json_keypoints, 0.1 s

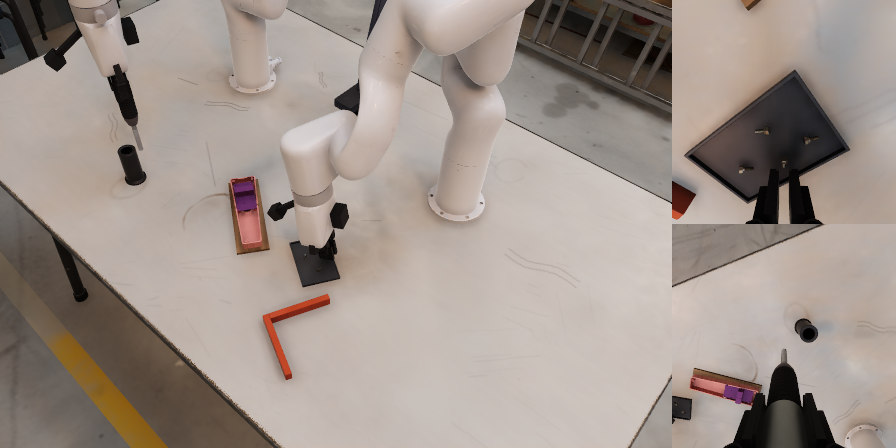R 490 -200 290, 0 0 -100, -34 -94 0, 31. L 369 225 39, -6 16 -99, -93 -36 0, 8. Camera 933 750 1001, -49 -43 -76, -67 74 1
{"right": {"points": [490.1, -199.4, 410.3, 498.1, -175.7, 290.2, 480.9, -223.3, 290.3]}, "left": {"points": [376.8, 205.9, 156.8, 356.4, 220.1, 38.6, 382.6, 230.3, 38.7]}}

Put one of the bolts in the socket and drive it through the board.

{"right": {"points": [490.1, -199.3, 411.2, 493.0, -190.0, 291.2, 486.1, -208.8, 291.2]}, "left": {"points": [376.6, 206.0, 149.9, 355.9, 220.0, 31.6, 383.0, 230.5, 31.7]}}
